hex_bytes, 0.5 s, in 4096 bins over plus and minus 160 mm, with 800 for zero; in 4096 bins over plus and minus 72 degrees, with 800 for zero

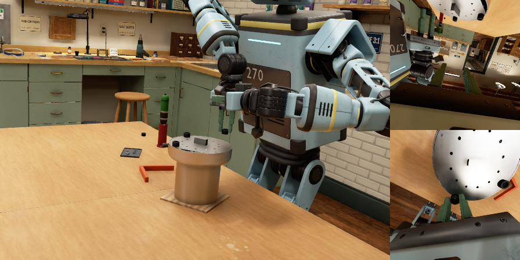R 128 338 1446, 0 100 0, -97 0 23, 21. L 96 211 1263, -51 14 85, -86 0 -52, 41. Base. Camera 572, 2 24 97, 100 -8 0

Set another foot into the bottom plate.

81480288C800800800FFF800800800800800800A1B800800800
